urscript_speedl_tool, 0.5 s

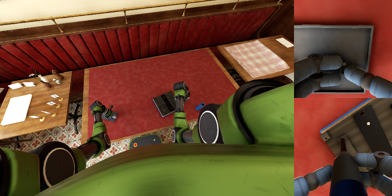R 310 834 393, -1 100 0, -100 -1 3, 18, tips 0 -17 126, 12 21 130, -12 16 129. L -346 972 272, 0 100 0, 94 0 -35, 3, tips 0 10 129, 12 -10 131, -12 -9 130. Base. Camera 1738, 0 89 45, 100 0 0

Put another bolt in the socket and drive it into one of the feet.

speedl(in_tool([0.000, 0.000, 0.000, 0.00, 0.00, 0.00]), a=5) # right
rq_move(248) # right
set_thumb([0.000, 0.000, 0.000]) # right
set_index([0.000, 0.000, 0.000]) # right
set_middle([0.000, 0.000, 0.000]) # right
speedl(in_tool([-0.013, 0.008, -0.034, 0.01, 0.00, -0.53]), a=5) # left
rq_move(249) # left
set_thumb([0.000, 0.000, 0.000]) # left
set_index([0.000, 0.000, 0.000]) # left
set_middle([0.000, 0.000, 0.000]) # left
set_base([0.000, 0.000, 0.000])
